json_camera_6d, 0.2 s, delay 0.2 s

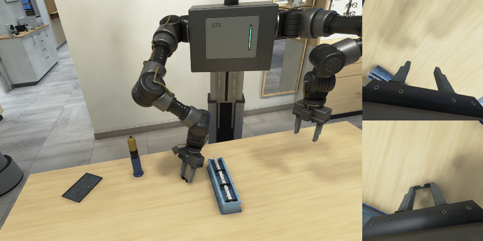R 23 247 1020, -20 94 29, -65 -35 68, 39. L 467 51 874, 6 86 50, 60 37 -71, 60. Base. Camera 744, -7 -86 -51
{"right": {"position": [0.023, 0.247, 1.020], "rotation": [-0.735, 0.047, -0.676, -0.646, -0.349, 0.678], "gripper": 0.039}, "left": {"position": [0.467, 0.051, 0.874], "rotation": [0.801, -0.346, 0.489, 0.595, 0.371, -0.713], "gripper": 0.060}, "base": [0.000, 0.000, 0.000]}

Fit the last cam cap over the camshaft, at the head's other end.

{"right": {"position": [0.021, 0.241, 1.016], "rotation": [-0.752, 0.134, -0.646, -0.646, -0.348, 0.679], "gripper": 0.029}, "left": {"position": [0.467, 0.051, 0.874], "rotation": [0.801, -0.346, 0.489, 0.595, 0.371, -0.713], "gripper": 0.060}, "base": [0.000, 0.000, 0.000]}
